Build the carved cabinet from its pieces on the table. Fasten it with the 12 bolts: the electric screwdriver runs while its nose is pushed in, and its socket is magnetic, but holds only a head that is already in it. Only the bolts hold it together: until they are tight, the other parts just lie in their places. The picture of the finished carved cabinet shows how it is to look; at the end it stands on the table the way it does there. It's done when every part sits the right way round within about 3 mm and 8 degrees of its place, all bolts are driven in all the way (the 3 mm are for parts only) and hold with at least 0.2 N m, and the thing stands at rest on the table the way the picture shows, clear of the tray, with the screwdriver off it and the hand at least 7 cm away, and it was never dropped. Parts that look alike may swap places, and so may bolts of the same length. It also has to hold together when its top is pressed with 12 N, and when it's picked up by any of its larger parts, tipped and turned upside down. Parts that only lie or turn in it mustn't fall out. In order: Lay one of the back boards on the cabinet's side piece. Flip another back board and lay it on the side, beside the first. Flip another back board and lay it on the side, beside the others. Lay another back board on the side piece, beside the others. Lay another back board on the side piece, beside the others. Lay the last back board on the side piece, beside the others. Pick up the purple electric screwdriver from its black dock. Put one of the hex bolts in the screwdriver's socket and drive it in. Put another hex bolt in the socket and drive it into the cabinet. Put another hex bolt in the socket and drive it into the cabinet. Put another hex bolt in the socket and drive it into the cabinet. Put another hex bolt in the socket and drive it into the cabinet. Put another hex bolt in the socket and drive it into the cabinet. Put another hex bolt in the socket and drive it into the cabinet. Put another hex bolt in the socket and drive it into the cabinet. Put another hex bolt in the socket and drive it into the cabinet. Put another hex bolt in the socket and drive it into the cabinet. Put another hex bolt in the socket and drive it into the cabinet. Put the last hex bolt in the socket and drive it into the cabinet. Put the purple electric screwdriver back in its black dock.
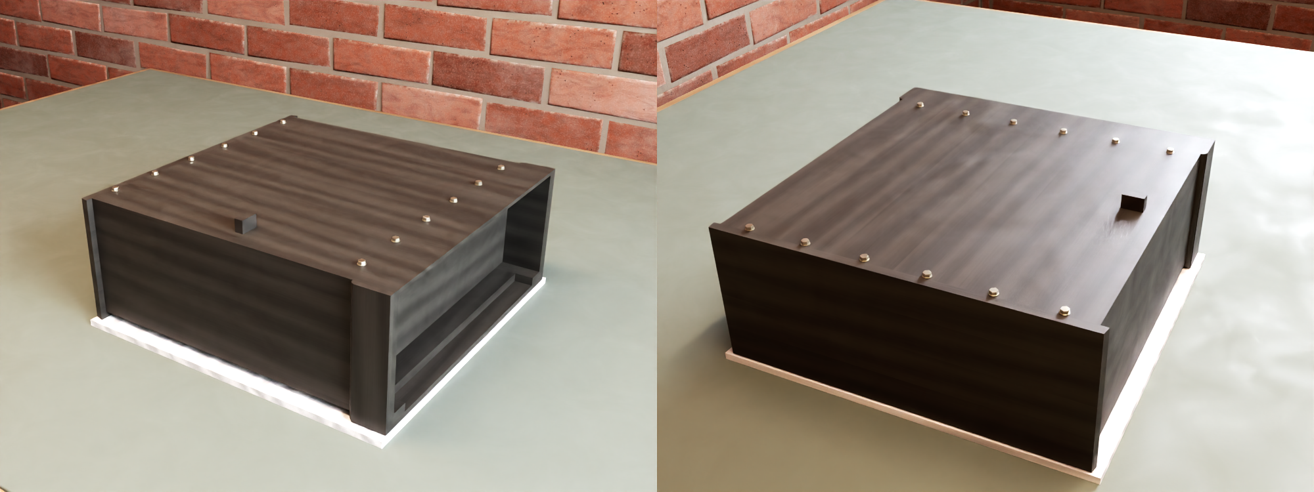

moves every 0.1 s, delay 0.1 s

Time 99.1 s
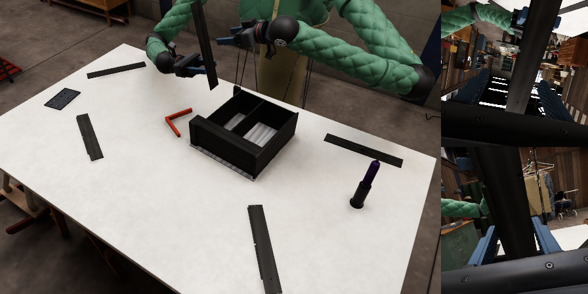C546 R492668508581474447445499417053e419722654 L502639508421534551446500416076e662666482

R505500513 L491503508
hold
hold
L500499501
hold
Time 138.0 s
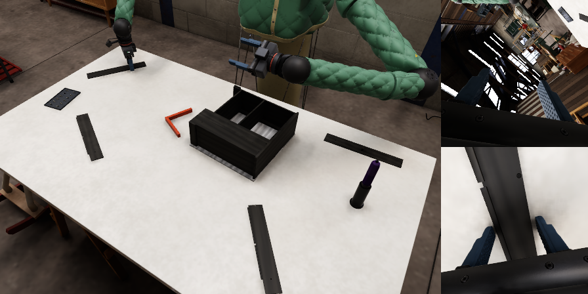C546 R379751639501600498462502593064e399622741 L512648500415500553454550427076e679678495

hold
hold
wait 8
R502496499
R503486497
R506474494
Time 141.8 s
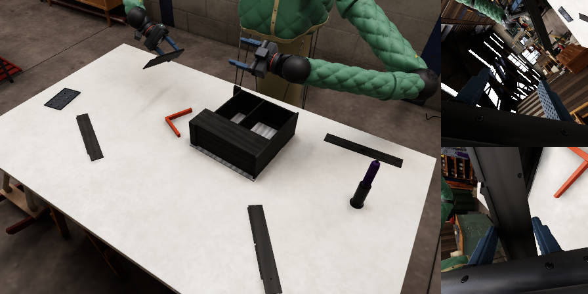C546 R450691566569555453435576492053e385639711 L512648500415500553454550427076e679678495

R534482467481494496500
R534482469481495496500
R535481470480495496500
R535481472480496496500
R534481472481497496500 L498499503
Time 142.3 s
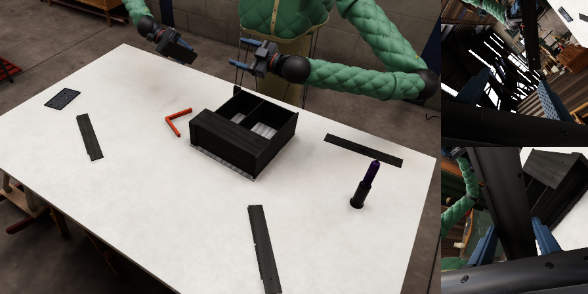C546 R469682547579530447444571457053e382653694 L512648500415500553454550427076e679678495

R536479471480497495500 L489499508
R535479471481498496500e510543458 L479500513e477506491
R533482474483499496500 L471500518
R528484479486499497500 L470499521
R523488484490500498500 L474499521e472506488
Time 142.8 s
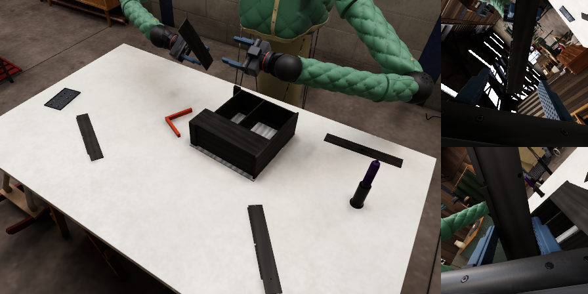C546 R486672532583507445451556433053e385672676 L505649504416500554454550427076e672680492

R516490489494500499500 L482497516
R508495495 L492497509
R503497500
hold
hold
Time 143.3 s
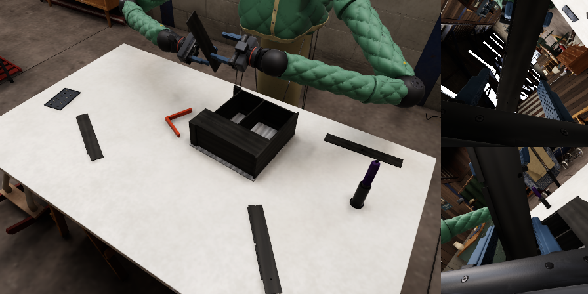C546 R493669527583500445452550428053e388679668 L497648510415500553454550427076e665680489

hold
hold
L500499501
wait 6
L500499501500500500503
L496499504
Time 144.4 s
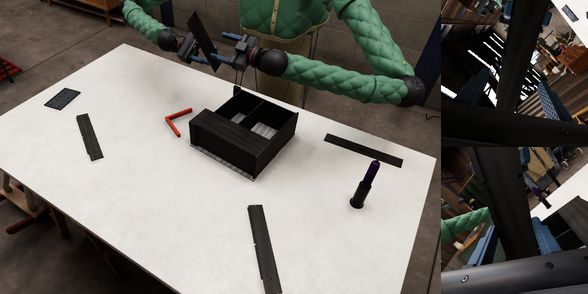C546 R493669527583500445452550428053e388679668 L497649510415500553454550427076e665681489

L489499508500500500494
L483498512
R500499501 L479499513500500499494e476500491
L482498512
L487498510500500500496
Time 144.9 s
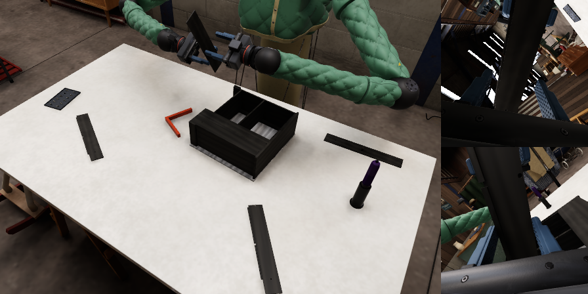C546 R493669527583500445452550428053e388679668 L490649514416500554454550427067e658681486

L491499508
L492499507
L494499505
L496499504
hold
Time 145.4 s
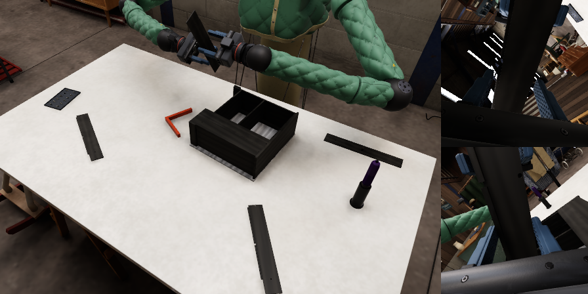C546 R493669527583500445452550428053e388679668 L485649518416500554454550427063e653681484

hold
hold
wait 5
L501498501499500500480
hold
L501499501500500500500
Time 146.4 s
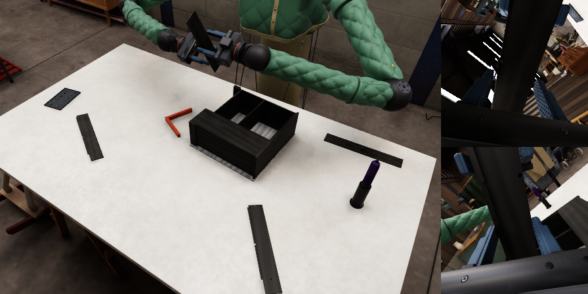C546 R493669527583500445452550428053e388679668 L484649518416501554454550427055e652681484

hold
hold
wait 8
R501498500499500500515
R501498500499500500505
hold
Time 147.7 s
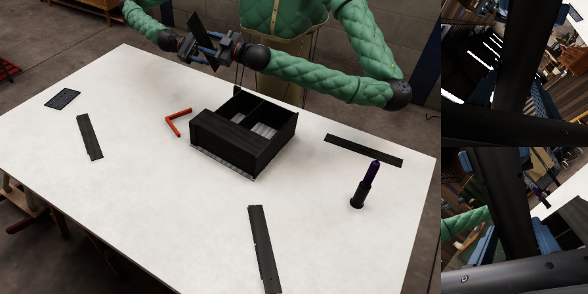C546 R492669527583500445452550428061e388679668 L484649518416500554454550427053e652681484

hold
R501499501500500500513
hold
hold
hold
hold
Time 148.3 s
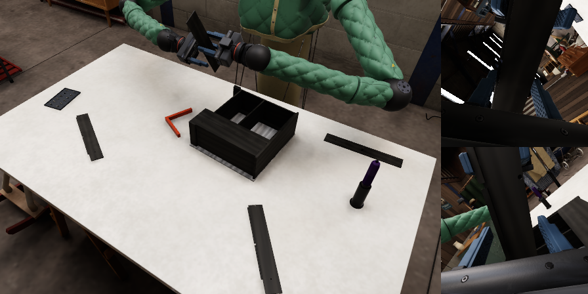C546 R492669527583500445452550428071e388679668 L484649518416500554454550427053e652681484

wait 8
R499499503 L503499499
R491499508 L511502494e507503504
R481499512 L518507490498500499500
R472501512501500500500 L521513489493499496500
R469504509504500500500 L518517490488499493500
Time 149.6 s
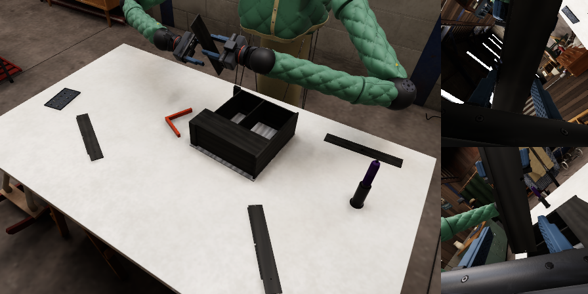C546 R487669530583500445452550428071e388679673 L489651515416502553454549426053e656680485

R468508504510501499500 L515520491485499491500
R471510501515501498500 L513521492484499490500
R474511498519502498500e489472501 L513521492483499489500e509468491
R476510498520502498500 L513520491483500489500
R475510498520503498500 L513521492483500489500
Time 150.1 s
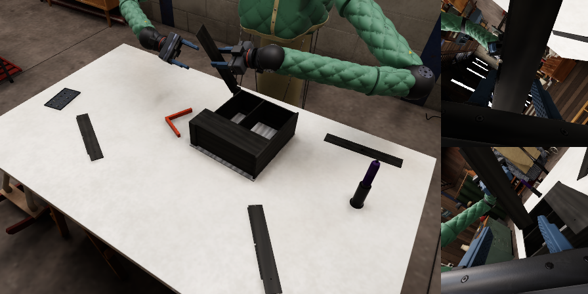C546 R472674531582510444453566442071e385670680 L496662510417529547463534414053e665667483

R475510497520504499500 L512522494483501488500
R476509496520504499500 L511522494483501488500
R477510494520505499500 L510522494484502488500
R477511493520505498500 L510522494484502488500
R476511493519506499500 L511521494484502488500e490487493
